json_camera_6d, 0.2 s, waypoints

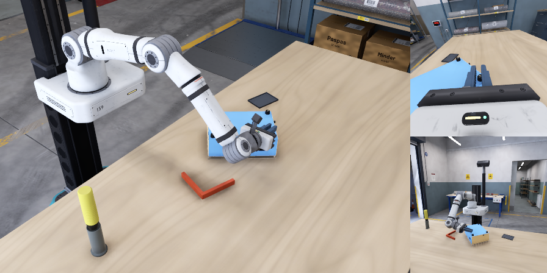R 229 -30 1439, 59 -32 74, 80 37 -47, 11. Base. Camera 978, 0 -80 -60
{"arm": {"position": [0.229, -0.030, 1.439], "rotation": [0.124, -0.871, -0.476, 0.798, 0.373, -0.474], "gripper": 0.011}, "base": [0.000, 0.000, 0.000]}

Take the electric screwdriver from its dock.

{"arm": {"position": [0.205, -0.041, 1.406], "rotation": [0.094, -0.911, -0.401, 0.837, 0.290, -0.463], "gripper": 0.051}, "base": [0.000, 0.000, 0.000]}
